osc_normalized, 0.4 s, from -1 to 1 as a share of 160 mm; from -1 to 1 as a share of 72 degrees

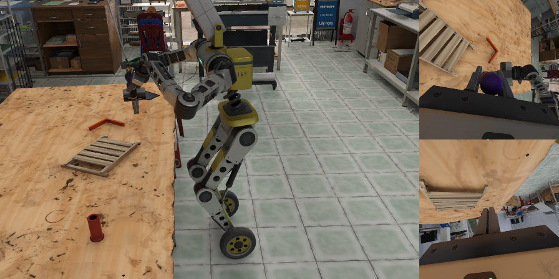R 444 -22 890, 0 79 -61, -100 0 0, 2. L 458 83 1061, 46 -55 -70, -26 -84 48, 32. Base. Camera 433 1784 1664, -17 -87 -47, -98 20 -2

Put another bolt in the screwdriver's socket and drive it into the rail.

[0.024, 0.022, 0.062, 0.000, 0.000, 0.000, 0.95, 0.000, 0.000, 0.000, 0.000, 0.000, 0.000, 0.99, 0.000, 0.000, 0.000]
